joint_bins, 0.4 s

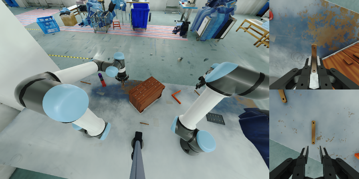R joints -31 24 103 127 90 -61, 634 -603 75, 0 0 -100, -50 87 0, 30. L joints 10 -1 114 113 90 27, 487 212 197, 0 0 -100, 30 -95 0, 11. Camera -87 11 856, 60 9 -80, 15 -99 0

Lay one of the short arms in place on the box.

128 128 128 128 128 128 89 154 116 111 99 128 126 1
